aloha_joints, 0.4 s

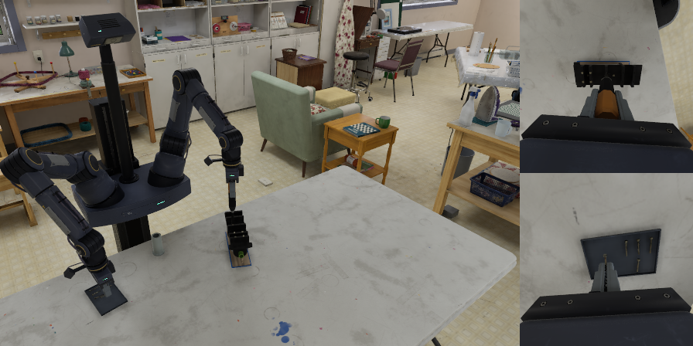R joints 29 49 19 101 -54 38 -66, 464 -277 47, 2 6 -100, -100 -7 -2, 2. L joints -32 29 -42 95 -1 61 55, 472 243 274, -1 0 -100, -86 50 0, 28. Torso joints 550. Base. Camera 1550 -423 1081, -70 52 -50, 59 81 1
[-0.565, 0.502, -0.732, 1.652, -0.021, 1.065, 0.958, 0.25, 0.499, 0.851, 0.326, 1.768, -0.940, 0.662, -1.148, 0.02, 0.550, 0.000, 0.000, 0.000]

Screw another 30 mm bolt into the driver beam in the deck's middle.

[-0.561, 0.508, -0.730, 1.658, -0.018, 1.055, 0.957, 0.00, 0.521, 0.695, 0.382, 1.925, -0.700, 0.536, -0.817, 0.00, 0.549, 0.000, 0.000, 0.000]
